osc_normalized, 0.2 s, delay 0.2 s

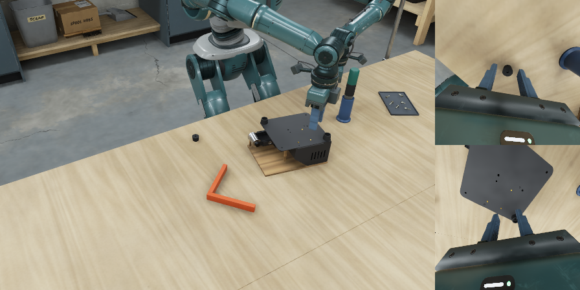R 606 -148 140, 0 0 -100, -49 87 0, 36. L 379 144 22, 0 0 -100, 70 -71 0, 44. Base. Camera 1260 -852 794, -67 40 -63, 51 86 0

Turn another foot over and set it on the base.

[-0.168, -0.209, 0.042, 0.000, 0.000, 0.000, 0.35, 0.002, -0.001, -0.002, 0.000, 0.000, 0.000, 0.99, 0.000, 0.000, 0.000]
